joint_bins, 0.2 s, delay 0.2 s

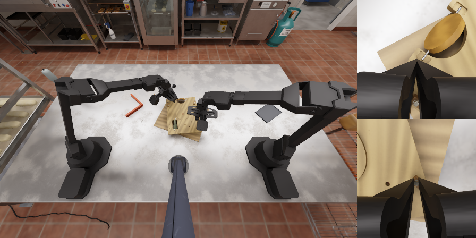R joints 64 13 106 -2 59 73, 240 -117 817, 4 2 -100, -16 -99 -3, 5. L joints 51 31 81 0 48 -1, 406 38 809, 21 -27 -94, -78 -62 0, 0. Head 0 60. Camera -93 0 1412, 50 0 -87, 0 -100 0

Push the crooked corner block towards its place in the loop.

128 128 128 128 128 128 0 128 128 128 128 128 128 0 128 128
